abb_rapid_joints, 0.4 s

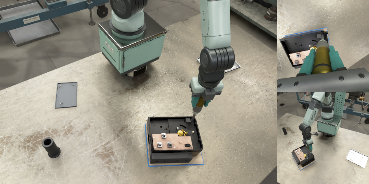R joints -16 34 -22 109 28 39 7, 468 -18 215, 5 9 -99, 51 85 10, 33. Camera 662 -489 829, -46 40 -80, 57 82 8
MoveAbsJ [-16.1,34.4,-22.2,109.3,28.3,39.3,6.7], vmax, fine, tool0;
g_MoveTo 33.4;

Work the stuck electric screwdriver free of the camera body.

MoveAbsJ [-10.2,34.6,-17.5,111.2,33.8,36.9,-0.2], vmax, fine, tool0;
g_MoveTo 23.7;
